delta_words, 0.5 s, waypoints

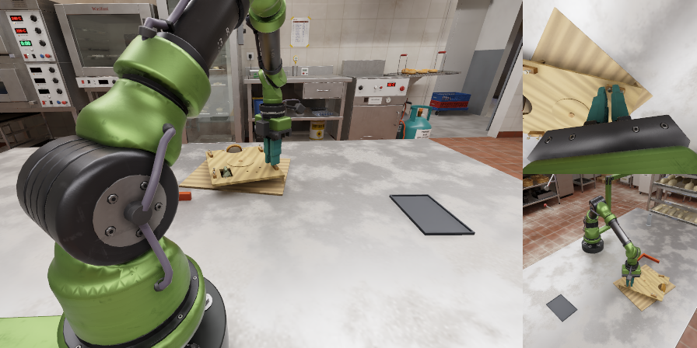R 28 254 638, 0 100 0, 65 0 -76, 12. Camera 314, -1 43 90, 100 1 0

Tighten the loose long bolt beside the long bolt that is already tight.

R left 1 away 1 close 7
